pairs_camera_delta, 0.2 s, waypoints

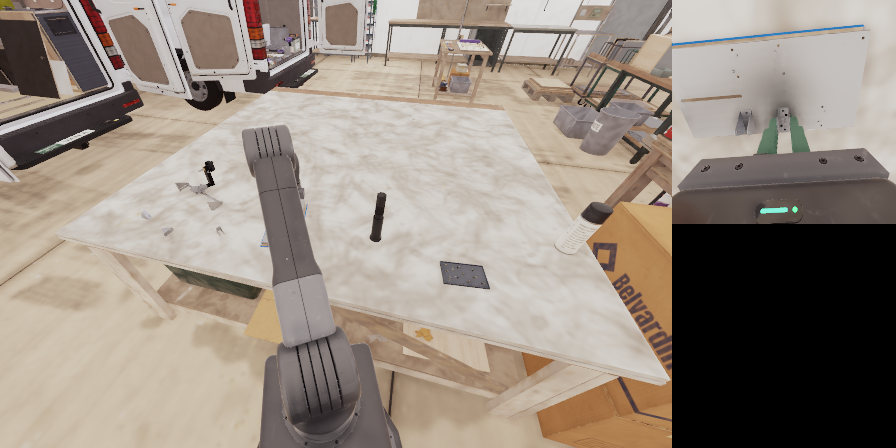R -169 -50 1063, 0 73 68, 4 -68 73, 16. Base. Camera 736, 0 -73 -68

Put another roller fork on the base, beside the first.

position x=+0 y=+1 z=+2 grip=-16 | base forward=+0 left=+0 turn_left=+0.0
